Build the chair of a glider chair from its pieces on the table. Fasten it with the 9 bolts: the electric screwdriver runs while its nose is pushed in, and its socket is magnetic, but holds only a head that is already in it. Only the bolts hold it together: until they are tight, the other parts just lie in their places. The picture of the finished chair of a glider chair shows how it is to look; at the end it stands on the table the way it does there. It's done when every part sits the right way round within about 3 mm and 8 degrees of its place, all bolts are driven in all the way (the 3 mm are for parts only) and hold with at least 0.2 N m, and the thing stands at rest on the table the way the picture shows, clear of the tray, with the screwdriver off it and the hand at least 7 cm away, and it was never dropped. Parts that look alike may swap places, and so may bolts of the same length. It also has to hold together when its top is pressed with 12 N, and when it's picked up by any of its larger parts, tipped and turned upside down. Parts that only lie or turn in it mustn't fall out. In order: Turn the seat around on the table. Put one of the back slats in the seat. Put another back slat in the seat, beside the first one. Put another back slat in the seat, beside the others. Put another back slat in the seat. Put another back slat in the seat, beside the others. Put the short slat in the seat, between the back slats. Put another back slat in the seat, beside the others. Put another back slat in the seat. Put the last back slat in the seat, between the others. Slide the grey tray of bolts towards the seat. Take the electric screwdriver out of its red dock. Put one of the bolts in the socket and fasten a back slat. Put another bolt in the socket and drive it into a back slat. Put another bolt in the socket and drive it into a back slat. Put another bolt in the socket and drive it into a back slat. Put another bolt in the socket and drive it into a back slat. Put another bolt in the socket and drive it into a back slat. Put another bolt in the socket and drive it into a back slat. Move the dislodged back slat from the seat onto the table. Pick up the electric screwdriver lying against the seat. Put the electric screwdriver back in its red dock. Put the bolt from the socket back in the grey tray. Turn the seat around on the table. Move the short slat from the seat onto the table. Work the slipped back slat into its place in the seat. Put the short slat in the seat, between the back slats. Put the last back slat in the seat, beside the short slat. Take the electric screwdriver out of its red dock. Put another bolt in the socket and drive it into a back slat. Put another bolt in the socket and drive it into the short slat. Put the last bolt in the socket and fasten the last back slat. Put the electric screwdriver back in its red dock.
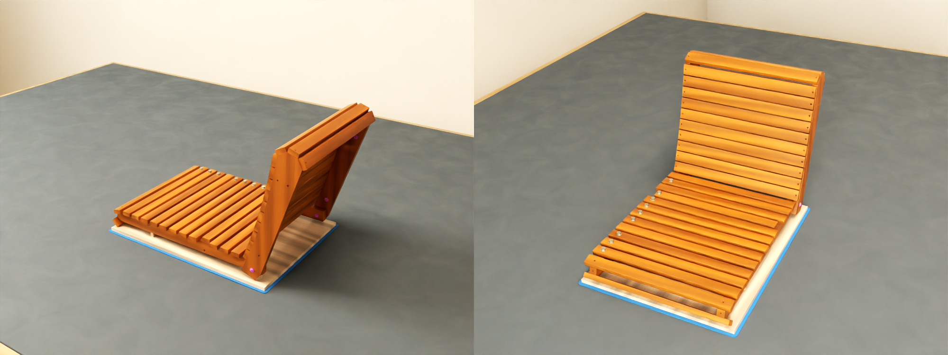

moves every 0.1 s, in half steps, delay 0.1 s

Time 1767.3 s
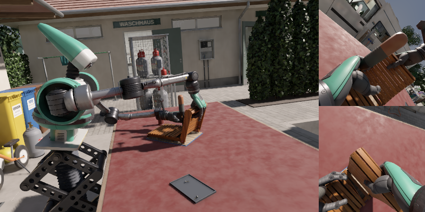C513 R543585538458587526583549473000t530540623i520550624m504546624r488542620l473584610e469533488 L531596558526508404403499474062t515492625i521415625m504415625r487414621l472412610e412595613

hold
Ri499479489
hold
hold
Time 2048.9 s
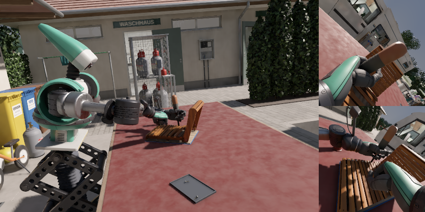C513 R497604555508596526583479552000t534565602i520542563m505541564r490538559l478538554e468549444 L525591563528502404404498472000t554445607i520431607m505446595r489457579l480459567e406595617

Lt499472478i502493499r499480512l492481512
Lt490473481m500493501r500488504l497489505
Lt484477487i501498500r500492502l498495501
Lt479479492l499497501
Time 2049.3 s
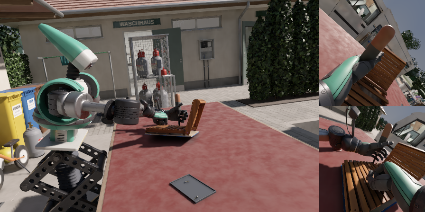C513 R497604555508596526583479552000t534565602i520542563m505541564r490538559l478538554e468549444 L526592564528503404404499472000t581422586i523419605m505417611r487427605l469434590e405596617

Lt481481494i501502500
Lt478478491
Rt499498502 Lt477478491i501504500
Lt472475490i501505500
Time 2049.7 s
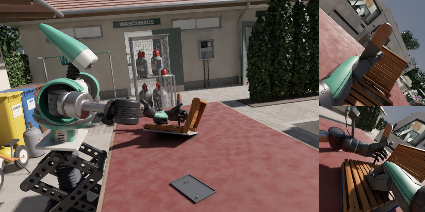C513 R497604555508596526583479552000t535567600i520542563m505541564r490538559l478538554e468548444 L525592563528502404404499472000t580423588i523417605m505416611r487421606l468431591e405596616

Rt499497503 Lt470474489
Lt468474489i501506501
Rt500497503 Lt467473488
Lt466473487i501506501
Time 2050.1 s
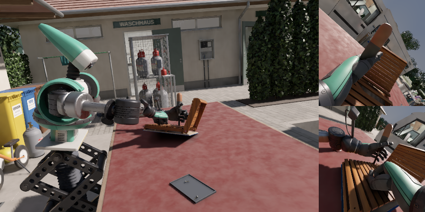C513 R497604555508596526583479552000t534567601i520542563m505541564r490538559l478538554e468548444 L525592563528502404404500472000t578421589i523417604m505416611r487421606l468431591e405596616

hold
Lt466472486i501506500
Rt499497502 Lt468472485
Lt465472484i502506500
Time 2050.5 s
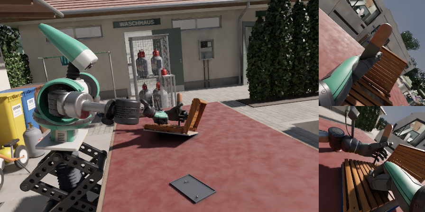C513 R497604555508596526583479552000t535567601i520542563m505541564r490538559l478538554e468548444 L526592563529502404404500471000t577421589i522418605m505416611r487421606l468431591e405596616

Rt499496503 Lt464471484i502506500
Lt463471483
Rt499498502 Lt480479486i501506501
Rt499500501 Lt486483489i500508501
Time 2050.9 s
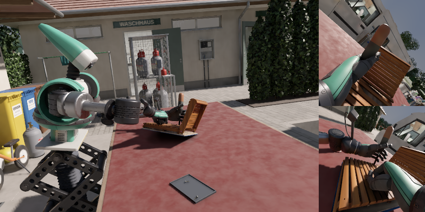C513 R497603555508596526583479552000t535565602i521542563m505541564r490538559l478537554e468548444 L525592563529502404404502471000t572416588i523414604m505416611r487421606l468431591e405597615

Rt499501500 Lt491486490i500508501
Lt490483488
Lt489484490i501508501
Lt490487493
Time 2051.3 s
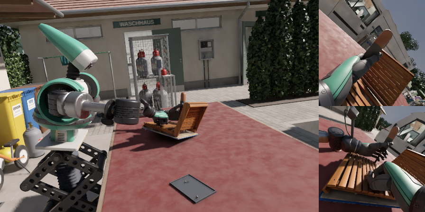C513 R497604555508596526583479552000t535565602i520542563m505541564r490538559l478538554e468548444 L525591563529501404404501471000t575419588i522414604m505416611r487421606l468430592e405597616

Lt490486492
Lt492489494
Lt488486492i501506500l500501499
Lt487484490
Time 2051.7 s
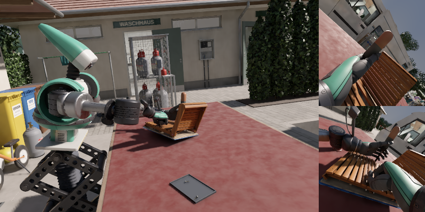C513 R497604555508596526583479552000t534565602i520542563m505541564r490538559l478538554e468549444 L526591564529501404404500471000t575418588i522415604m505416611r487421606l468430592e405596616

Lt489485491i501507501
Lt489487492
Lt487484490i501509501
Lt483481488i502510500
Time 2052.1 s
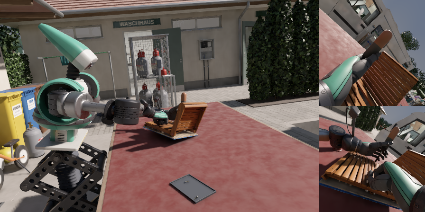C513 R497604555508596526583479552000t535565602i520542563m505541564r490538559l478538554e468549444 L526592563528502404404499472000t576419588i522414605m505416611r487421606l468430592e405596617

Lt484482489i502508500
Lt485483490i502508500
Lt486485492
Lt486485493
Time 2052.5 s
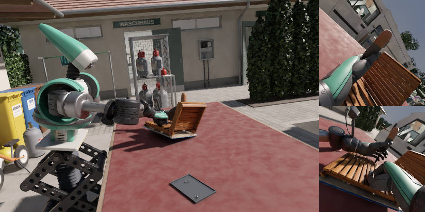C513 R497604555508596526583479552000t535566602i520542563m505541564r490538559l478538554e468549444 L526592563528501404404500472000t575417587i522415605m505416611r487421606l468430592e405596616

Lt485485492
Lt485484491i502508500
Lt488485491
Lt487484489
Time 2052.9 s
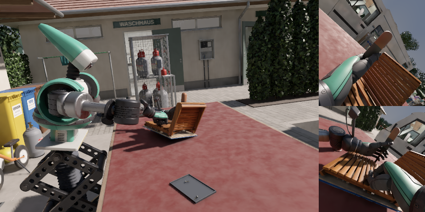C513 R497604555508596526583479552000t535566602i520542563m505541564r490538559l478538554e468549444 L525591563528501404404500472000t574417588i522416605m505416611r487421606l468430591e405596616

Lt486484490i501507500
Lt484483489
Lt484482489i501508501
Lt487484490i501508501
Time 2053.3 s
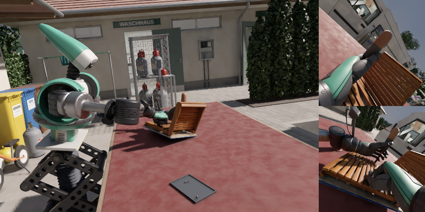C513 R497604555508596526583479552000t535566602i520542563m505541564r490538559l478538554e468549444 L526592563528501404404500472000t575418587i522416604m505416611r487421606l468430592e405596616

Lt484483489
hold
Lt487485491
Lt484483491i502508500
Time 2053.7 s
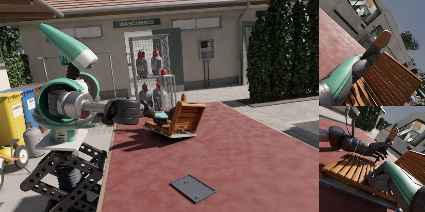C513 R497604555508596526583479552000t535566602i520542563m505541564r490538559l478538554e468549444 L526592563528501404404499472000t575417587i521415605m505416611r487421606l468430592e405596616

Lt483481488l500502499
Lt482482490i502508500
Lt481481488i502509500
Lt481481489i502509500
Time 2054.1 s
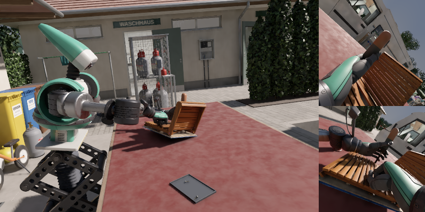C513 R497604555508596526583479552000t535566602i520542563m505541564r490538559l478538554e468549444 L526592563528502404404500472000t575417587i522415605m505416611r487421606l469431592e405596616

Lt484482489i502508500
Lt485485492
Lt487485491
R498500499 Lt485484491
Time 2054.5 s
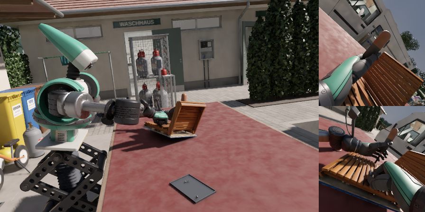C513 R497604555508596526583479552000t535566602i520542563m505541564r490538559l478538554e468549444 L526592563528501404404500472000t575417587i522415604m505416611r487421606l469431592e405596616

Re500494500 Lt485482489l499501498
Lt484482489
Lt484482490
Lt488485491l500501499
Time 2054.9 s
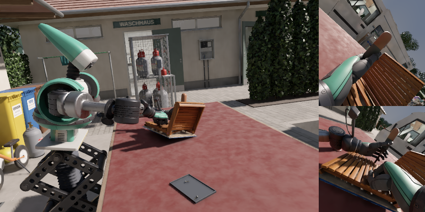C513 R497604555508596526583479552000t535566602i520542563m505541564r490538559l478538554e468548444 L526591563528501404404500472000t576418588i522414604m505416611r487421606l468431592e405596616

Lt486484491i501509500
Lt487484491
Lt484482490
Lt482480488i502508500
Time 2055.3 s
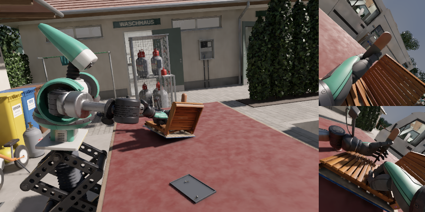C513 R497604555508596526583479552000t534566602i520542563m505541564r490538559l478538554e468548444 L526592564528501404404500472000t576419588i522415604m505416611r487421606l468431592e405596616

Lt486484490
Lt487485491l500500499
L498494503t489486492
L493490510501502503500t489485491i501508501
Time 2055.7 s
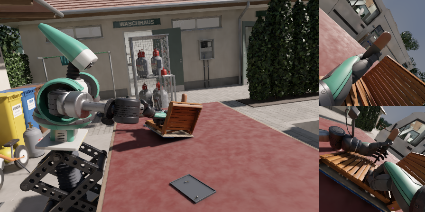C513 R497604555508596526583479552000t535565602i520542563m505541564r490538559l478538554e468548444 L526592563528501404404499472000t576420588i522414604m505416611r487421606l469431592e405596616

L492486516500504500500t487484491i501507500
L490484520498504499500t491487492
L491480518499504497500t489485492i501507500
L492468512500504500500t489485492
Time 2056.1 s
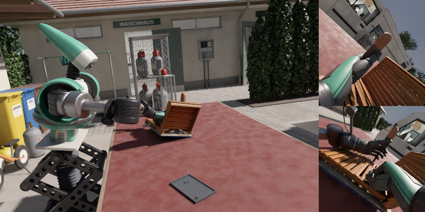C513 R497604555508596526583479552000t534565602i520542563m505541564r490538559l478538554e468548444 L524590566526500404404500474000t577420589i521414605m505416611r487421606l469431592e404596616

Rt500501499 L497456505t487483490i502508500
L497448498t489484491i503508499
L499444497t489483490
L500444500t484481491i502510497
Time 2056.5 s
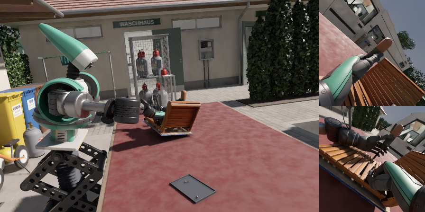C513 R497604555508596526583479552000t535566601i520542563m505541564r490538559l478538554e468548444 L523584567525499403403502475000t579422588i521411608m505416611r487421606l469428593e404595618

R497498501500500500500 L499496497505500503500t488486495i501513498l498505499
L499490497521502501500l499506498
L501498496508502503500t490492499i501515497l499506497
Lt492496501i501506498
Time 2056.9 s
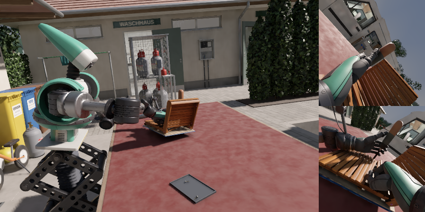C513 R497604554508596526583479552000t535565602i520542563m505541564r490538559l478538554e468548444 L522584567525485404404506474000t573409579i522414607m505416611r487421606l469429593e403601609

hold
Lt500501501
Lt499500501
Lt498500500
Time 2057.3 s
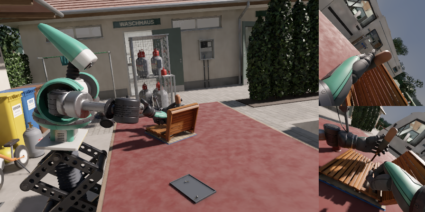C513 R497604555508596526583479552000t535565602i520542563m505541564r490538559l478538554e468548444 L523583568525486404403503474000t566405580i523420605m505416611r487421606l468431591e403599611

hold
Li500501499
Lt498500500
Lt498499501
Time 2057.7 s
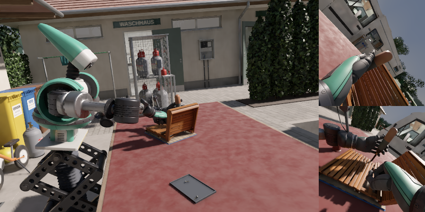C513 R497604555508596526583479552000t535565602i520542563m505541564r490538559l478538554e468548444 L523583568525487404403502474000t564405579i523420605m505416611r487421606l468431591e403599612

Li499500499
Lt498499501
Lt500500501
hold
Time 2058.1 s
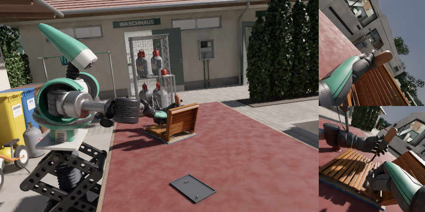C513 R497603555509596526583479552000t535565602i520542563m505541564r490538559l478538554e468548444 L523584568525487404403502474000t563404580i523420604m505416611r487421606l468431591e403599612

Lt501501500
hold
hold
Lt501501500
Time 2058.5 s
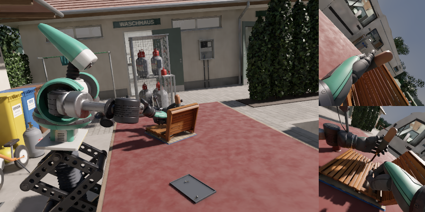C513 R497603555508596526583479552000t535565602i520542563m505541564r490538559l478538554e468548444 L523584568525487404403502474000t563404580i523420604m505416611r487421606l468431591e403599612

Li501501500
hold
Li501501501
Li500500501
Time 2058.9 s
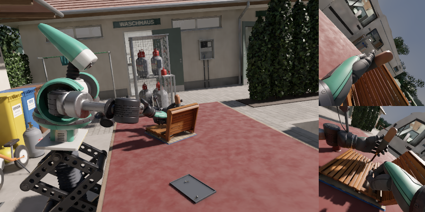C513 R497603555508596526583479552000t535565602i520542563m505541564r490538559l478538554e468548444 L523584568525487404403502474000t564404580i523420604m505416611r487421606l468431591e403599612

hold
hold
hold
Lt500499500
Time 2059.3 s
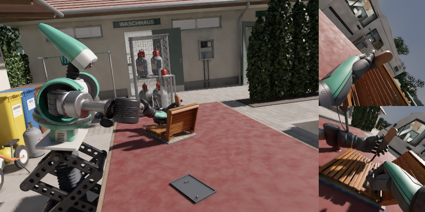C513 R497603555509596526583479552000t535565602i520542563m505541564r490538559l478538554e468548444 L523584568525487404403502474000t564404580i523420605m505416611r487421606l468431591e403599612

hold
Lt501500500i500500499
hold
hold
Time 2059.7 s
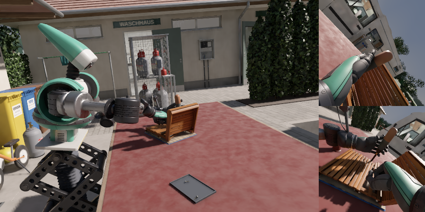C513 R497603555509596526583479552000t535565602i520542563m505541564r490538559l478538554e468548444 L523584568525487404403502474000t564404579i523420605m505416611r487421606l468431591e403599612

hold
hold
hold
Lt500500501
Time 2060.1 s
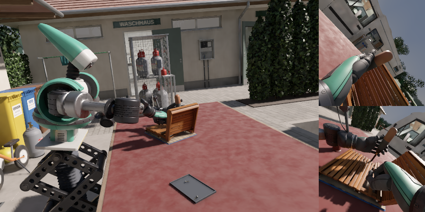C513 R497603555509596526583479552000t535565602i520542563m505541564r490538559l478538554e468548444 L523584568525487404403502474000t565404579i523419605m505416611r487421606l468431591e403599612

Li499501500
hold
hold
Lt495498499
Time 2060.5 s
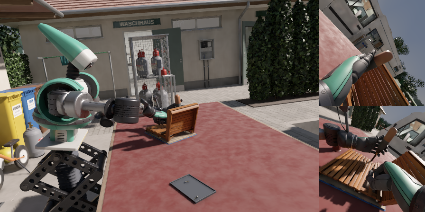C513 R497603555509596526583479552000t535565602i520542563m505541564r490538559l478538554e468548444 L523584568525487404403502474000t565404580i523420605m505416611r487421606l468431591e403599612

Lt495498499
Lt500501500i501500500
hold
Lt504503501
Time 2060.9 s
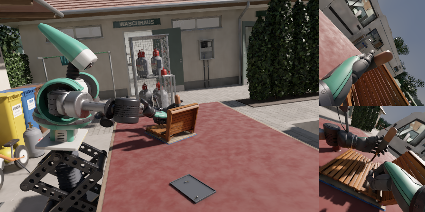C513 R497603555509596526583479552000t535565602i520542563m505541564r490538559l478538554e468548444 L523584568525487404403502474000t561402579i523420605m505416611r487421606l468431591e403599612

Lt503502501
hold
Lt502501500
hold
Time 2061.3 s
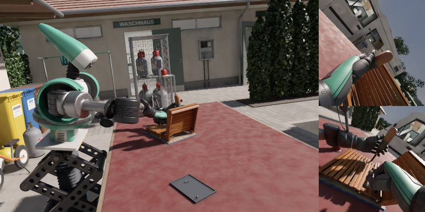C513 R497603555508596526583479552000t535565602i520542563m505541564r490538559l478538554e468548444 L523584568525487404403502474000t565405580i523420605m505416611r487421606l468431591e403599612

hold
hold
hold
hold
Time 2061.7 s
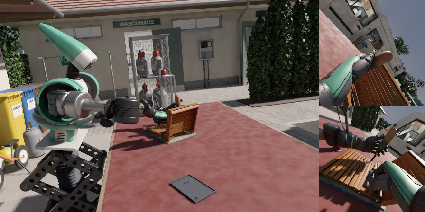C513 R497603555509596526583479552000t535565602i520542563m505541564r490538559l478538554e468548444 L523584568525487404403502474000t566405580i523420605m505416611r487421606l468431591e403599612

Lt499500501
hold
hold
Lt499499500i499501500
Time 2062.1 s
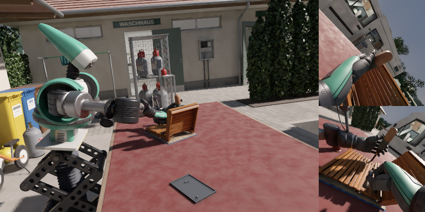C513 R497603555509596526583479552000t535565602i520542563m505541564r490538559l478538554e468548444 L523584568525487404403502474000t565405580i523420605m505416611r487421606l468431591e403599612

hold
hold
hold
hold
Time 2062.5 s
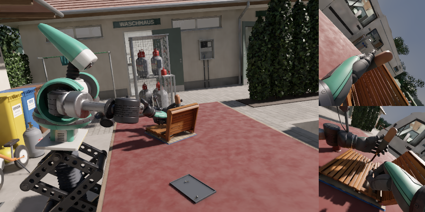C513 R497603555509596526583479552000t535565602i520542563m505541564r490538559l478538554e468548444 L523584568525487404403502474000t564404580i522420605m505416611r487421606l468431591e403599612

hold
Li501500500
hold
hold
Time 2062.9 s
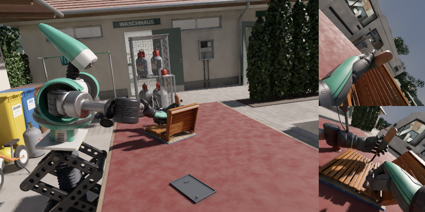C513 R497603555509596526583479552000t535565602i520542563m505541564r490538559l478538554e468548444 L523584568525487404403502474000t564404580i523420605m505416611r487421606l468431591e403599612

Lt500501500
hold
hold
hold
